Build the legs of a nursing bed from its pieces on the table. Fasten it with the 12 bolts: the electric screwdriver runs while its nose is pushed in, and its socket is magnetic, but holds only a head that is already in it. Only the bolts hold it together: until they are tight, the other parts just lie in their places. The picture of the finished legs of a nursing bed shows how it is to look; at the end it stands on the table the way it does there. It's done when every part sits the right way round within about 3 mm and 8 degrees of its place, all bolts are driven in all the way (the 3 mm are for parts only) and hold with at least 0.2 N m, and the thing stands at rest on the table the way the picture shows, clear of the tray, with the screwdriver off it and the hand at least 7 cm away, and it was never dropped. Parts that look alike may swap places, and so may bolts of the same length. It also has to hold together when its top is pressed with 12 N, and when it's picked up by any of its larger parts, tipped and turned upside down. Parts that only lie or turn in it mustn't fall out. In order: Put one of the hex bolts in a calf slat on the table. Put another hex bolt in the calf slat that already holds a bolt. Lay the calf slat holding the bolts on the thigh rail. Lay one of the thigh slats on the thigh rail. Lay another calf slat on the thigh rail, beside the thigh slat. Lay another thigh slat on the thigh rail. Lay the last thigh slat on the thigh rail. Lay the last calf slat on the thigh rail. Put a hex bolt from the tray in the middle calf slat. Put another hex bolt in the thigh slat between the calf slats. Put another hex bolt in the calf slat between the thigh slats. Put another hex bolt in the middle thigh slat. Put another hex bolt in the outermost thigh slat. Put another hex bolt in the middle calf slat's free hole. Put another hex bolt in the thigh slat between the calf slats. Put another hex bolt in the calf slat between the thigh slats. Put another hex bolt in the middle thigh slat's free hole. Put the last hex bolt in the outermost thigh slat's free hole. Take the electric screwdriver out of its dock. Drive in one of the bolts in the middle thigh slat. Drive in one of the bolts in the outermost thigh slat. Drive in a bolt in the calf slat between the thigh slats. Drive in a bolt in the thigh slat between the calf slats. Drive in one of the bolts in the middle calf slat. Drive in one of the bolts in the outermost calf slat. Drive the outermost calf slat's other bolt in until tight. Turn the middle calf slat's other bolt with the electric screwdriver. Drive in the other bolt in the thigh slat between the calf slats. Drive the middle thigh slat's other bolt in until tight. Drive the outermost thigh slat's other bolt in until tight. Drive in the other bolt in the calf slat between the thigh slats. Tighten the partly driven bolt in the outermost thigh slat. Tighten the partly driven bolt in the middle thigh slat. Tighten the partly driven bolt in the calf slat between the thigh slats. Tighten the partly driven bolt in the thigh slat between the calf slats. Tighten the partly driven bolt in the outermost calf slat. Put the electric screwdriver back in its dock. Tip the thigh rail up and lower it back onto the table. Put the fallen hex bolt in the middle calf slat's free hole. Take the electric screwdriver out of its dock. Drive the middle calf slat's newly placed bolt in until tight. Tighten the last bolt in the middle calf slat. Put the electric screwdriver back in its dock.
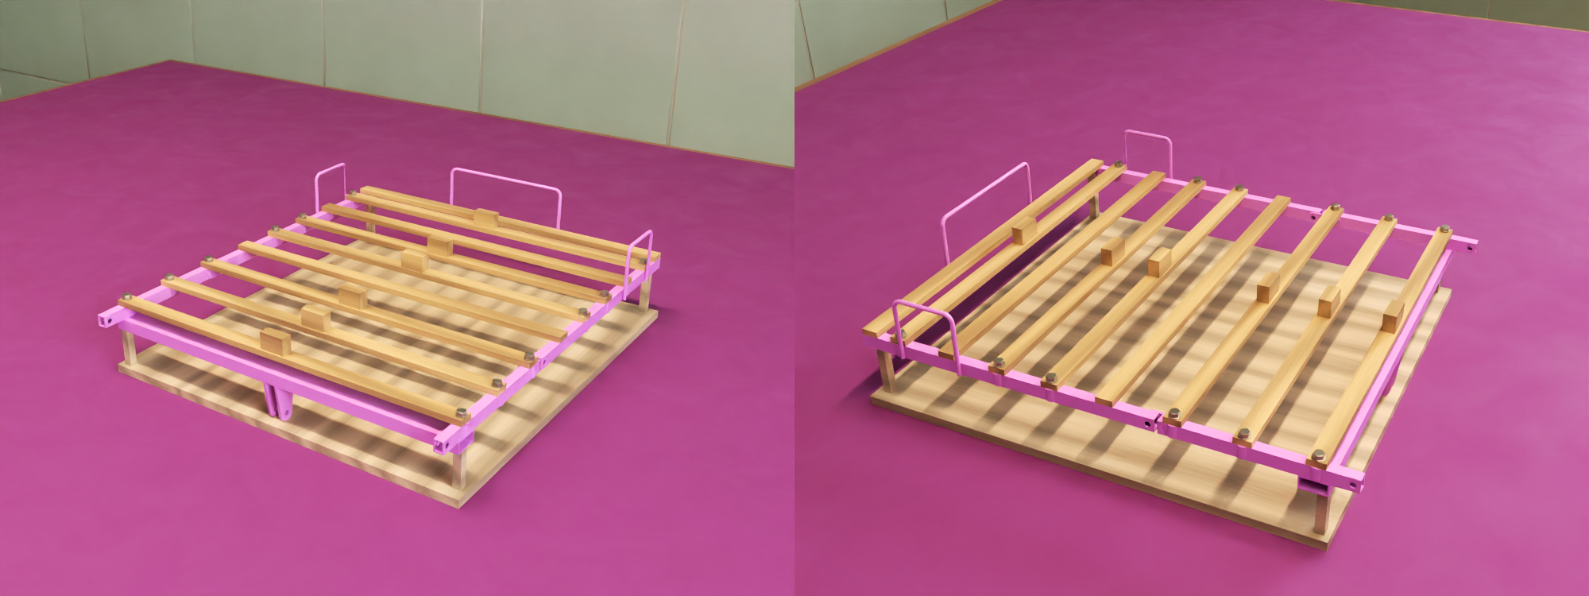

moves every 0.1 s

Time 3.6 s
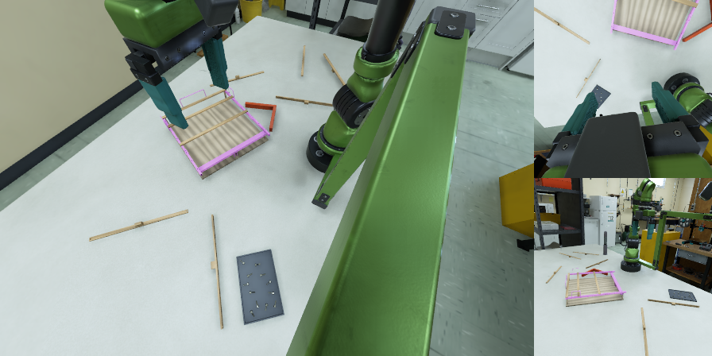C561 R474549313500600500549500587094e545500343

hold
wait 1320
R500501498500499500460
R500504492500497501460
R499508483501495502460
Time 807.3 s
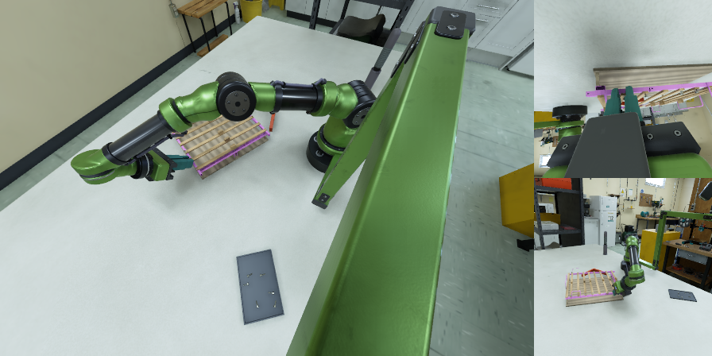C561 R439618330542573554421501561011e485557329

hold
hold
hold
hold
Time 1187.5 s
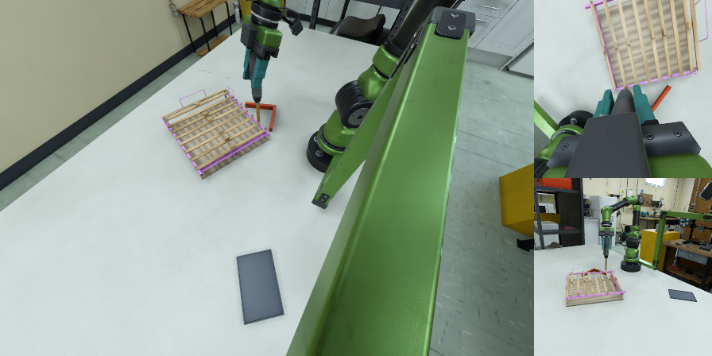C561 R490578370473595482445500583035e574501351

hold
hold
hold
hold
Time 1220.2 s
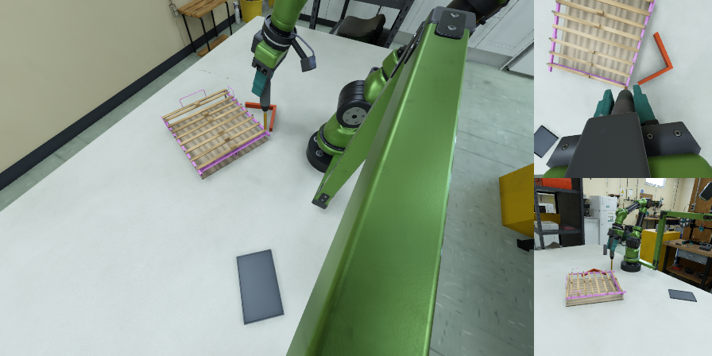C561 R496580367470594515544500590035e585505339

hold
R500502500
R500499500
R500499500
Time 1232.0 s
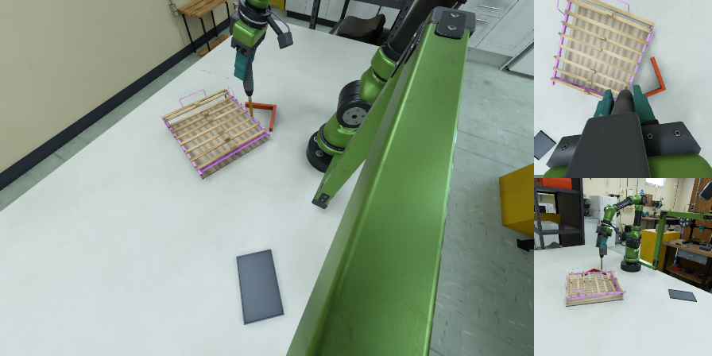C561 R483576379470595512537500593035e570500345

hold
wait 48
R500500501
R501500503
R501501506
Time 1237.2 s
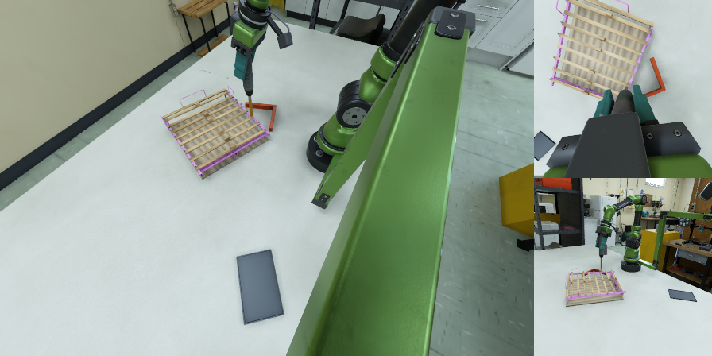C561 R483576379470595512537500593035e570500345

R501501508
R500501507
R500501504
R500502501
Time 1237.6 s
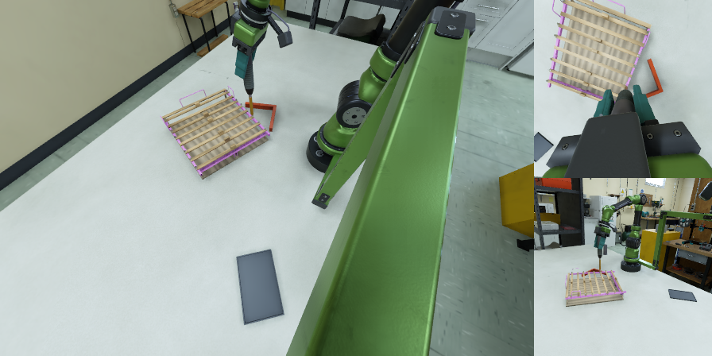C561 R483577382470595512537500593035e568500345

R501502500
R501502499
R500501500
hold
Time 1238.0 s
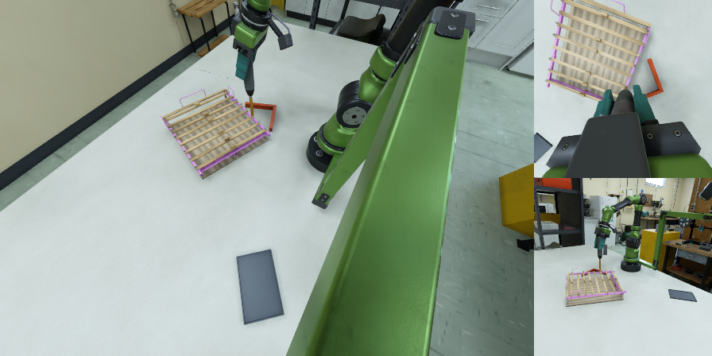C561 R483578382470595512537500593035e568500345

R500500500
R500499499
R500499498
R500499498
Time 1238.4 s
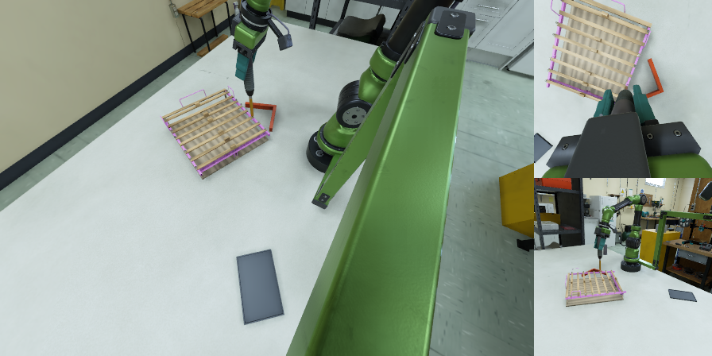C561 R483578382470595512537500593035e568500345

R501499498
hold
R500500501
R500500502
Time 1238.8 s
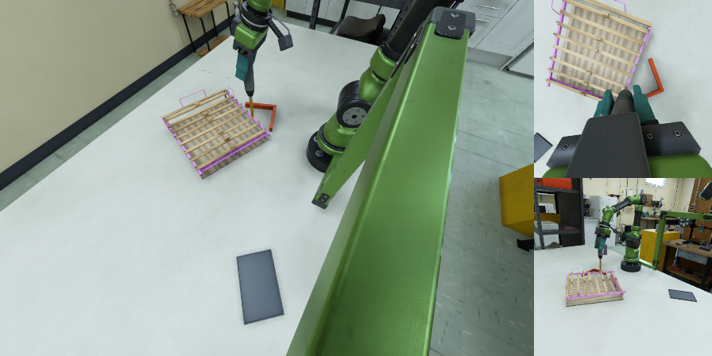C561 R483578381470595512537500593035e568500345

R501500502
hold
hold
hold
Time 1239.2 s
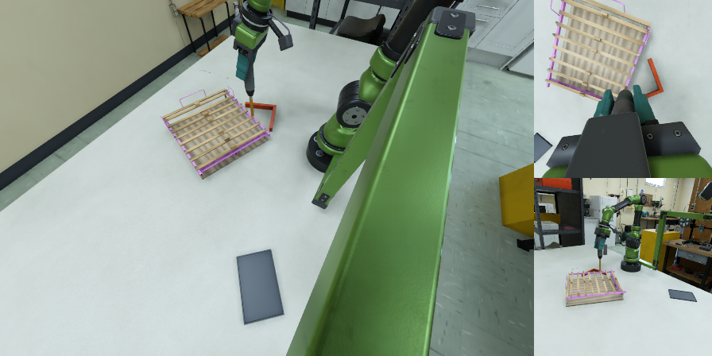C561 R483578382470595512537500593035e568500345

hold
hold
hold
R500500500
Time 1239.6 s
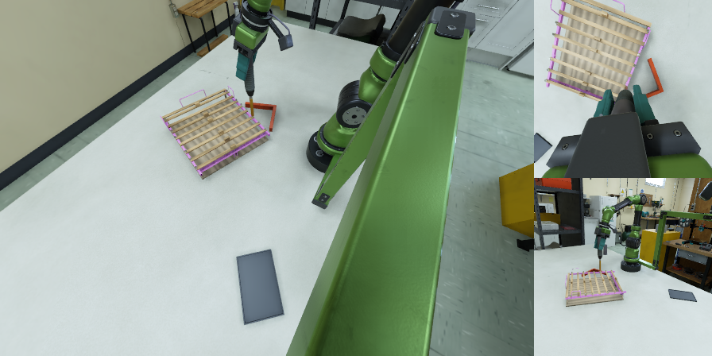C561 R483578382470595512537500593035e568500345

hold
hold
hold
hold
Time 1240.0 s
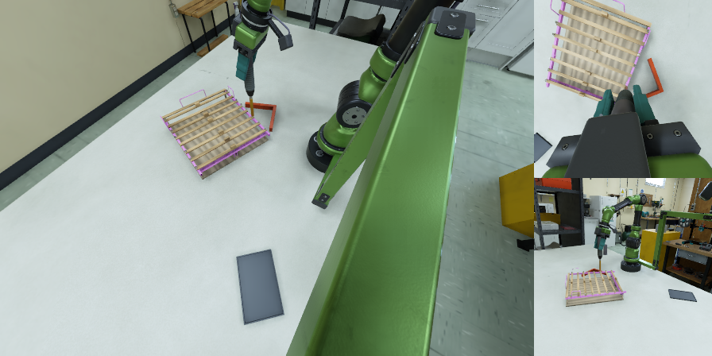C561 R483578382470595512537500593035e568500345

hold
hold
hold
hold
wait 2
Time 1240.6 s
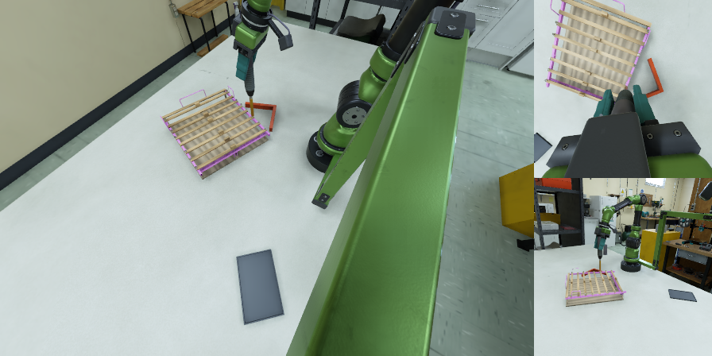C561 R483578382470595512537500593035e568500345

hold
hold
hold
hold
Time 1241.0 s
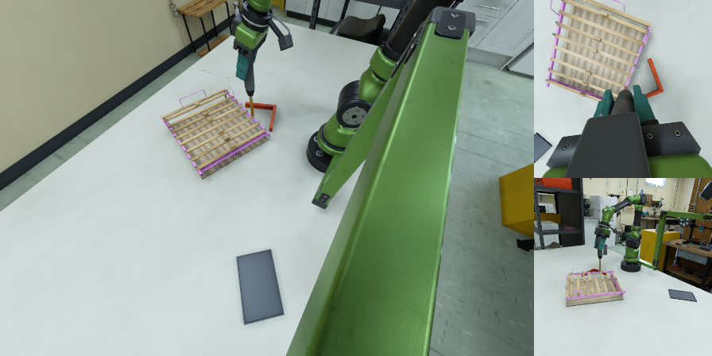C561 R483578382470595512537500593035e568500345

hold
hold
hold
hold
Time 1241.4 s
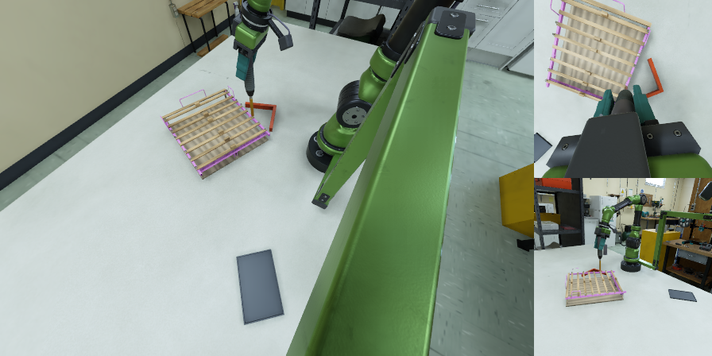C561 R483578382470595512537500593035e568500345

hold
R500501500
hold
R500503500
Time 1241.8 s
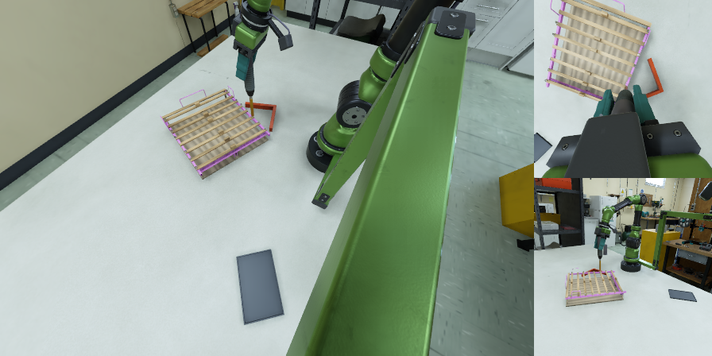C561 R483578382470595512537500593035e568500345

R500504500
R500505500
R500505500
R500505500
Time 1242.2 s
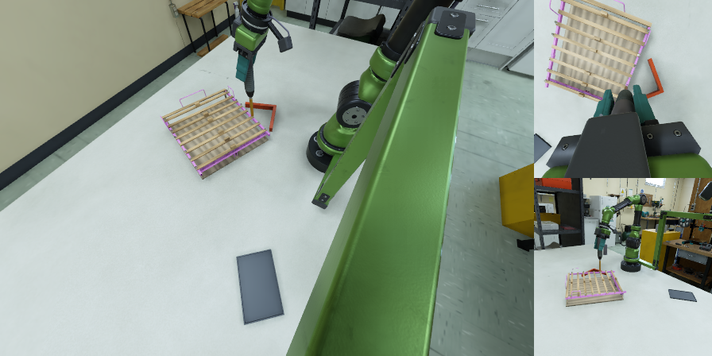C561 R483579382470595512537500593035e568500345

R500505500
R500505500
hold
hold
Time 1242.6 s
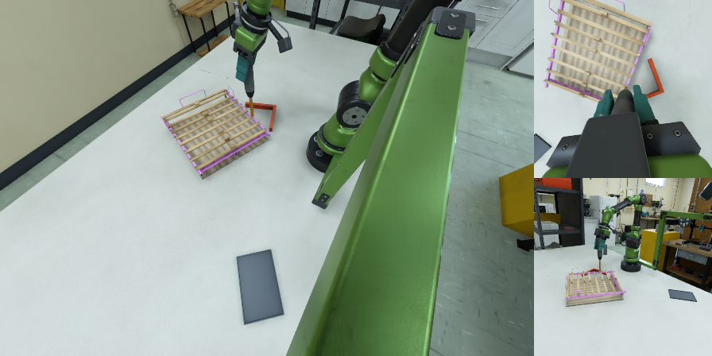C561 R483580382470595512537500593035e568500345

hold
hold
hold
hold
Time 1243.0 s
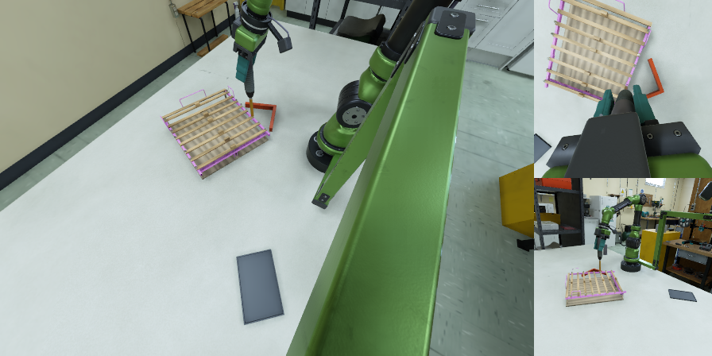C561 R483580382470595512537500593035e568500345

hold
hold
hold
hold
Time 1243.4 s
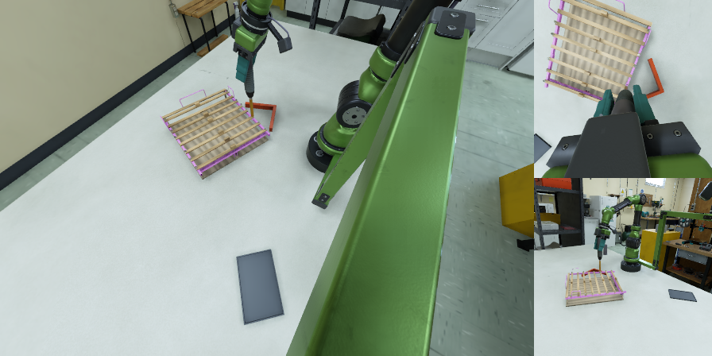C561 R483580382470595512537500593035e568500345

hold
hold
hold
hold
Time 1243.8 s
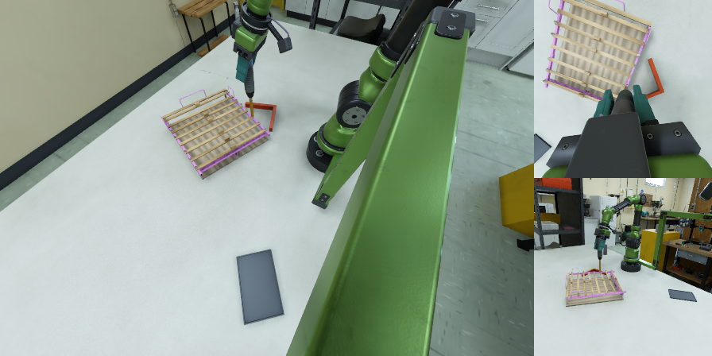C561 R483580382470595512537500593035e568500345

hold
hold
R500502500
R500499500
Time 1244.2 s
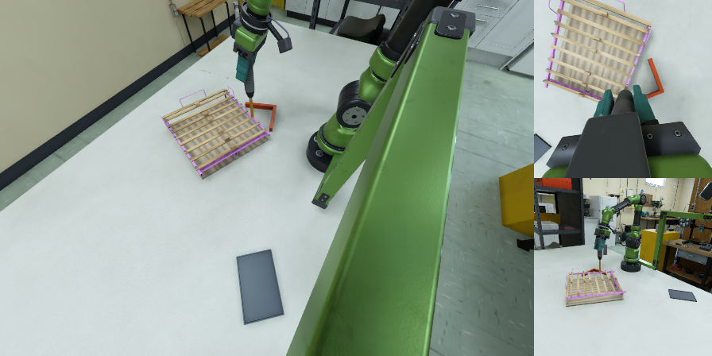C561 R483580382470595512537500593035e568500345

R500498500
R500499500
hold
hold
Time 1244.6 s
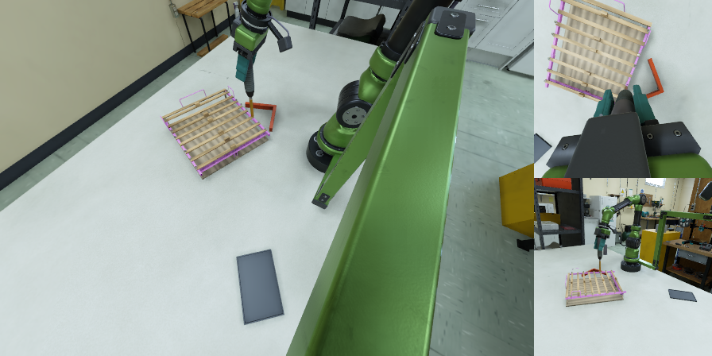C561 R483579382470595512537500593035e568500345

hold
hold
hold
hold
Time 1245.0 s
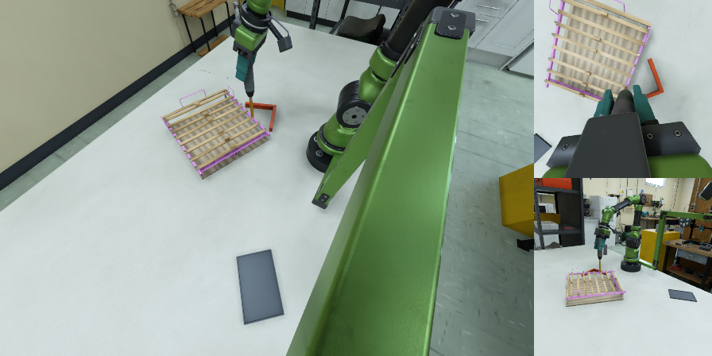C561 R483579382470595512537500593035e568500345

hold
hold
hold
hold
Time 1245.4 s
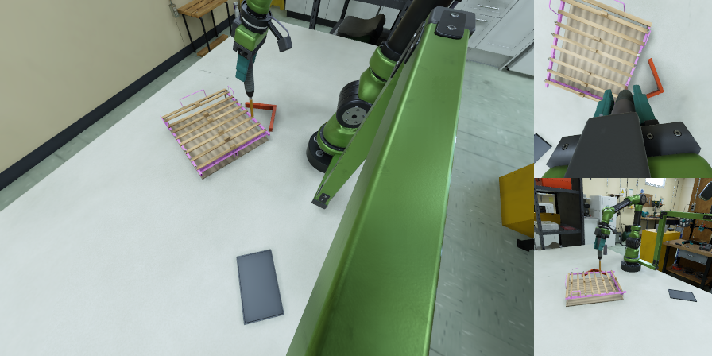C561 R483579382470595512537500593035e568500345

R500499500
R501498500
R501496499
R500494500
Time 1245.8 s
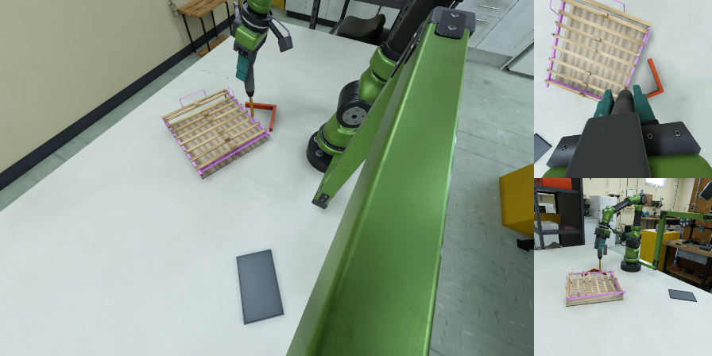C561 R483579382470595512537500593035e568500345

R498493502
R496494505
R496496505
hold
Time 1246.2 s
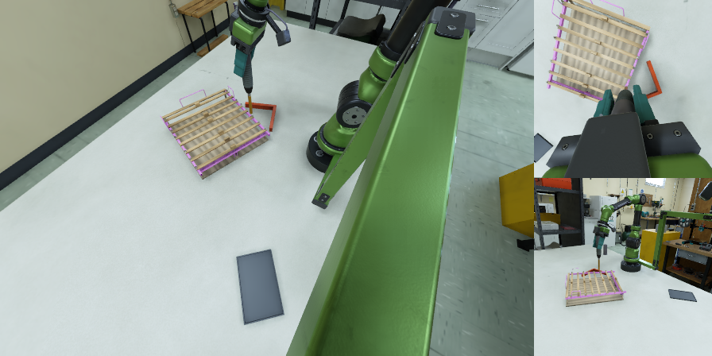C561 R482577384470595512537500593035e567500346

R500499501
hold
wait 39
R499497502500502500500
R497494507500505500500
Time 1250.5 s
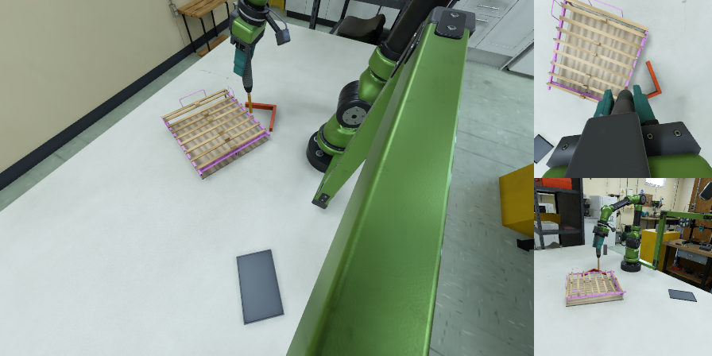C561 R482576384470595512539500592035e567500346

R493491515500511500500
R489491525500518500500
R487494530500521500500
R487501529501520500500
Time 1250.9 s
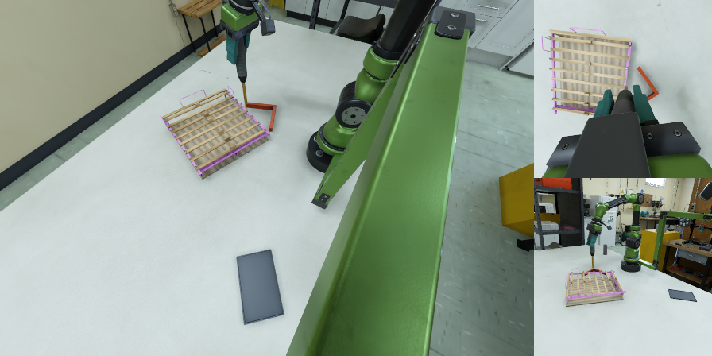C561 R477574395475595519561500579035e559499348

R490505522501516500500
R494506512500510500500
R498505505500505501500
hold
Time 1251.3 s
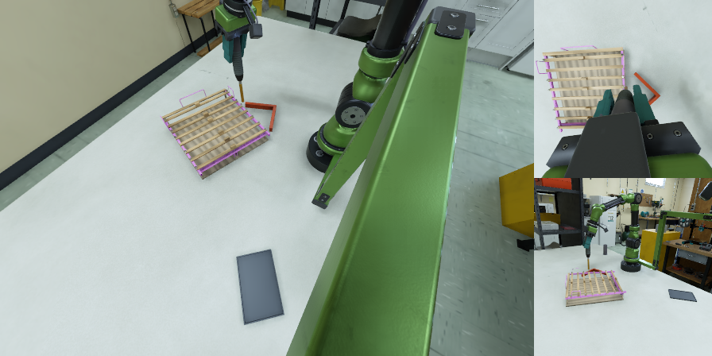C561 R475576400477595523571500570035e553499350

R500500500500500500500
R500499500
hold
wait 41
R499499499500497500500
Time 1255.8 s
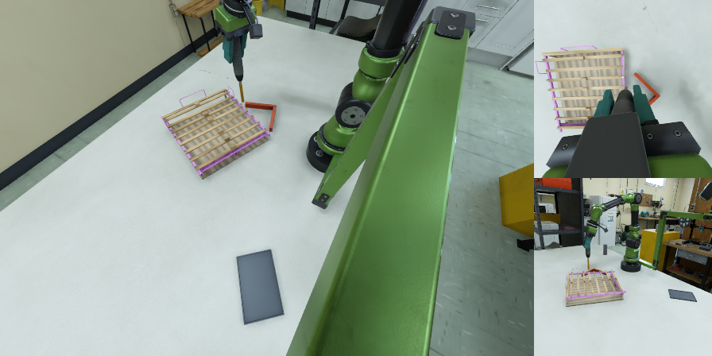C561 R475576400477595523571500570035e553499350

R497499498500490500500
R495500497500483500500
R494501495500478500500
R495502495500480500500
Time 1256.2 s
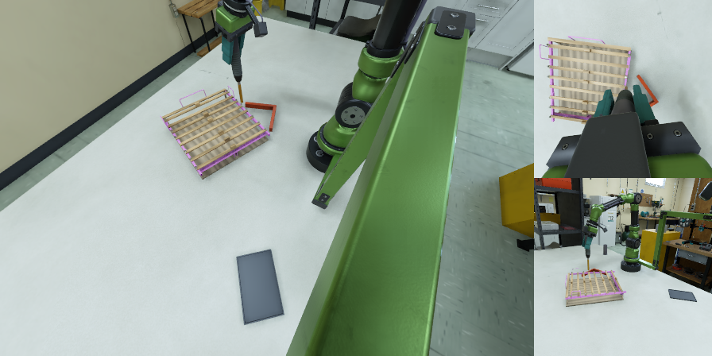C561 R473576399473595519558500582035e553499350

R497502497500487500500
R499502498500494500500
R500501499
R500501500
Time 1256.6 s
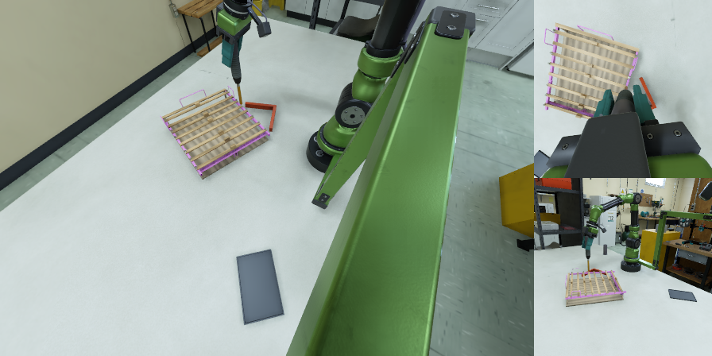C561 R472578397470595514543500590035e552500351

hold
hold
hold
R500500499
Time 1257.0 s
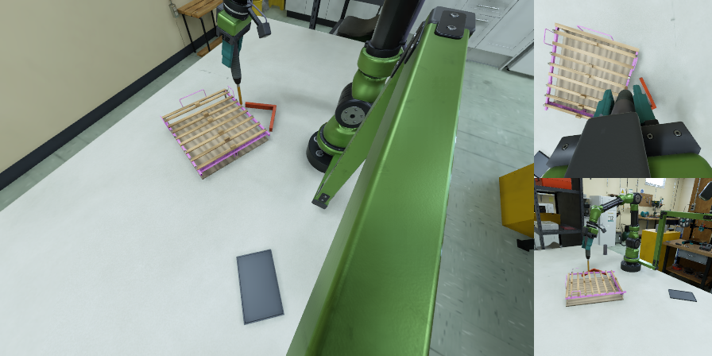C561 R472578397471595514543500590035e552500351

hold
R500499498
R499499498
hold
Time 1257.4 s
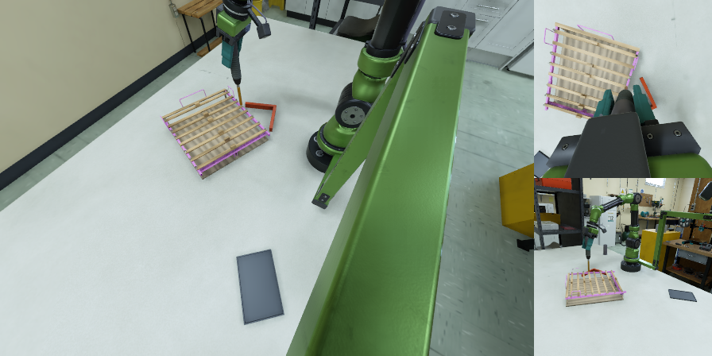C561 R472578397471595514543500590035e552500351

R500499500
R501499501
R501500501
hold
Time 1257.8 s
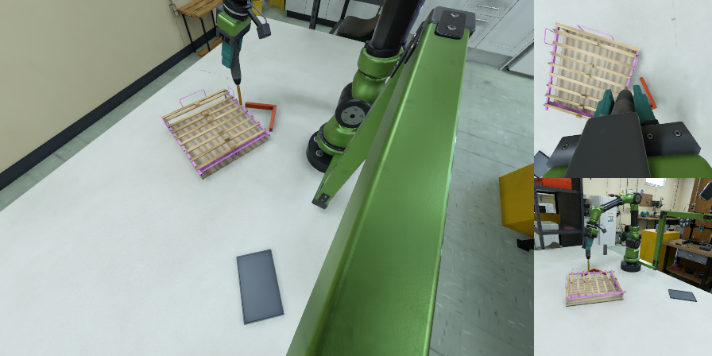C561 R472578397470595514543500590035e552500351

hold
hold
R500500500
hold
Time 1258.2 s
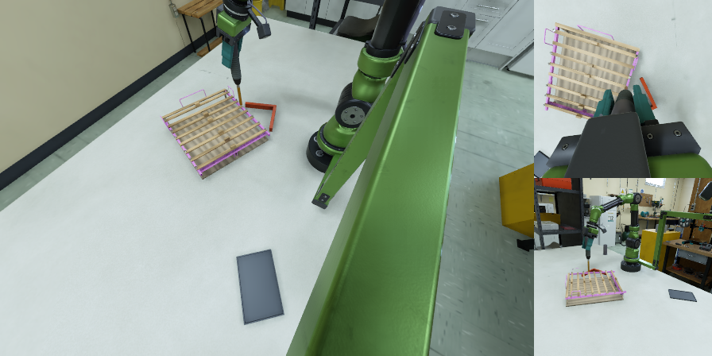C561 R472578397470595514543500590035e552500351

hold
hold
hold
hold
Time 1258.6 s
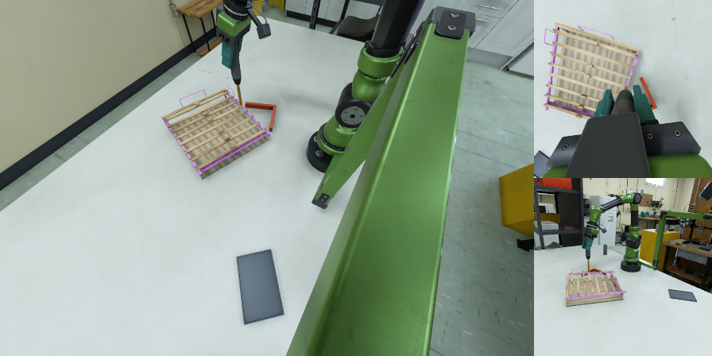C561 R472578397471595514543500590035e552500351

hold
hold
hold
hold
hold
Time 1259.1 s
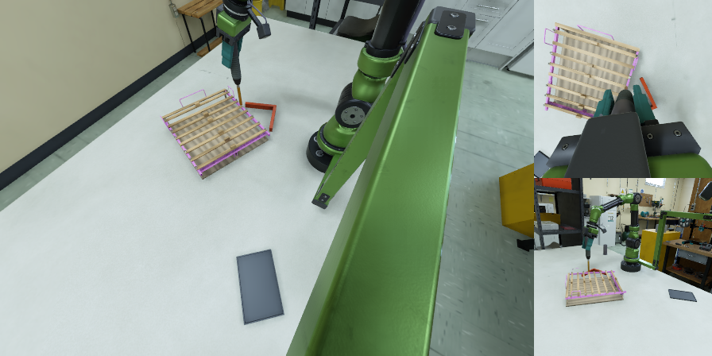C561 R472578397470595514543500590035e552500351

hold
hold
hold
hold
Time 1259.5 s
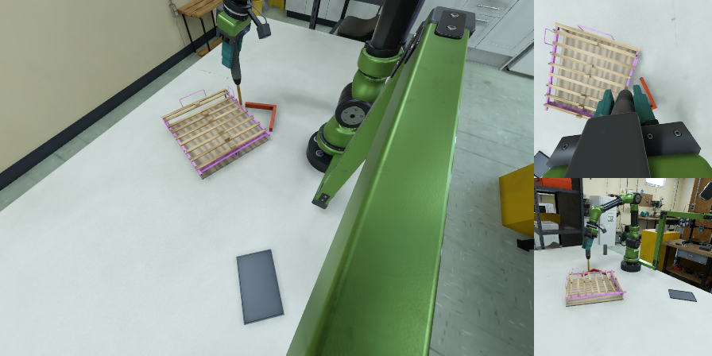C561 R472578397470595514543500590035e552500351

hold
hold
hold
hold
hold
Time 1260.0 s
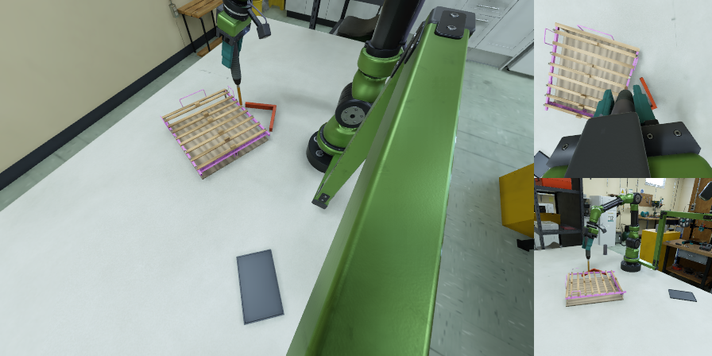C561 R472578397470595514543500590035e552500351

hold
hold
hold
R500501500
R500502500
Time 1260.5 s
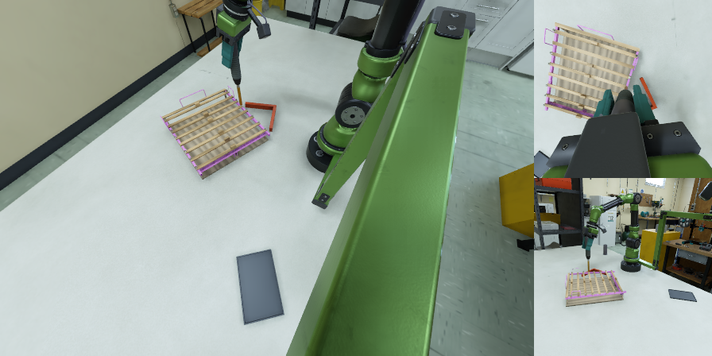C561 R472578397471595514543500590035e552500351

R500503500
R501504500
R501505501
R500505501
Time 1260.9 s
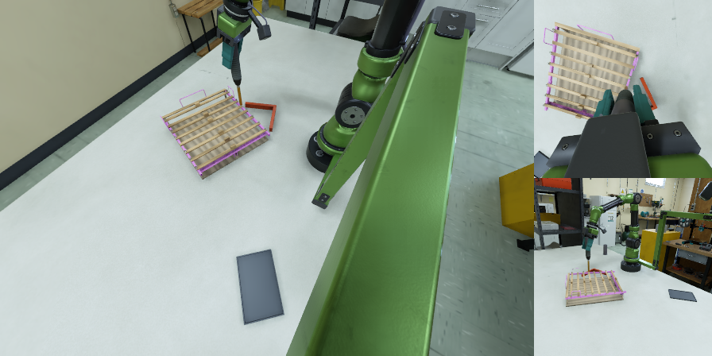C561 R472579397470595513543501590035e552500351

R500505501
R501505500
R501506500
R501505500
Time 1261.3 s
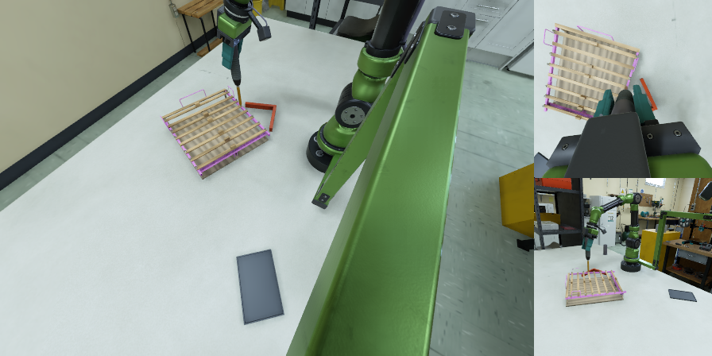C561 R472579397469594514543500590035e552500351

hold
hold
hold
hold
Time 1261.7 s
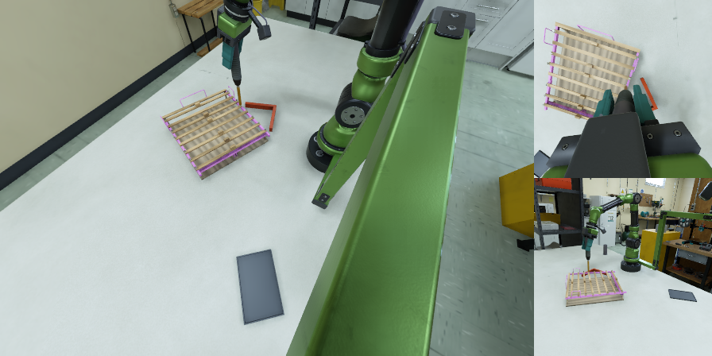C561 R472579397470594513543501590035e551500351

hold
hold
hold
hold
